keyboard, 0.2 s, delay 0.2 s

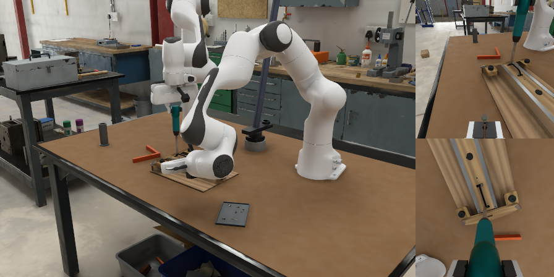R -139 432 1622, 0 100 0, -86 0 -51, 35. L -96 548 1337, -48 29 83, 86 0 50, 2. Camera 686, 0 33 95, 100 1 0

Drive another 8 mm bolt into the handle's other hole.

R> x34 L> x2
